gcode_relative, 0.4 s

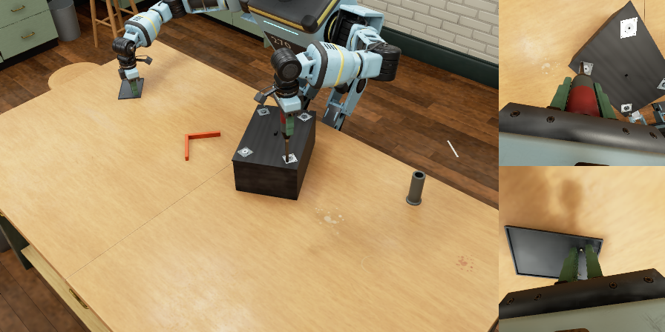R 538 -504 16, 1 0 -100, 34 94 0, 14. L 557 375 279, 0 1 -100, -50 -87 0, 36. Base. Camera 1449 1183 1210, -50 -55 -67, -70 71 -6

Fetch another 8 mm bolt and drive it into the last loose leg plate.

T1 G91 G1 X0.0 Y0.0 Z0.0 A0.0 B0.0 C0.0 S20.8
T2 G91 G1 X-0.2 Y-0.6 Z-3.0 A0.0 B0.0 C0.0 S0.9
